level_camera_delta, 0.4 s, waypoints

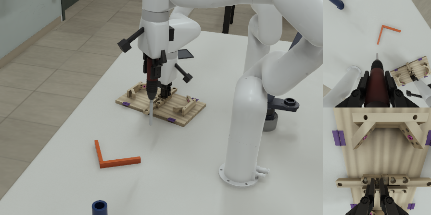R 49 836 1538, 0 100 0, -52 0 -85, 10. L -5 561 1166, -3 100 -2, -51 0 86, 34. Camera 896, 2 51 86, 100 -4 0

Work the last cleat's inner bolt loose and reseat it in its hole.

R500502501501500501490 L500499500501499499466
